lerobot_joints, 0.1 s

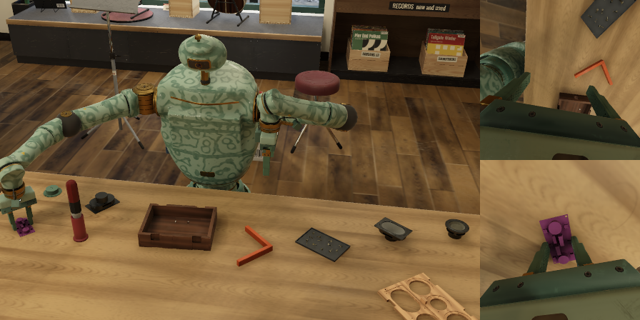R joints 106 48 -96 40 -116 101 -85, 642 -523 15, -1 0 -100, 72 -70 0, 43. L joints 128 61 -81 119 -120 138 100, 447 271 222, 0 0 -100, 100 0 0, 110. Torso joints 153. Base. Camera 1930 417 1089, -85 -14 -50, -16 99 1
{"right_j1.pos": 105.6, "right_j2.pos": 47.7, "right_j3.pos": -96.2, "right_j4.pos": 39.8, "right_j5.pos": -116.3, "right_j6.pos": 100.8, "right_j7.pos": -85.0, "right_grip.pos": 39, "left_j1.pos": 127.8, "left_j2.pos": 60.6, "left_j3.pos": -80.7, "left_j4.pos": 119.1, "left_j5.pos": -120.3, "left_j6.pos": 137.7, "left_j7.pos": 100.4, "left_grip.pos": 100, "t1.pos": 153.3, "forward.pos": 0.0, "left.pos": 0.0, "turn_left.pos": 0.0}

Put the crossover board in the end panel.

{"right_j1.pos": 105.6, "right_j2.pos": 48.3, "right_j3.pos": -96.0, "right_j4.pos": 40.8, "right_j5.pos": -116.2, "right_j6.pos": 100.6, "right_j7.pos": -84.5, "right_grip.pos": 9, "left_j1.pos": 127.8, "left_j2.pos": 60.6, "left_j3.pos": -80.8, "left_j4.pos": 119.1, "left_j5.pos": -120.3, "left_j6.pos": 137.8, "left_j7.pos": 100.4, "left_grip.pos": 100, "t1.pos": 153.3, "forward.pos": 0.1, "left.pos": -0.1, "turn_left.pos": 0.0}
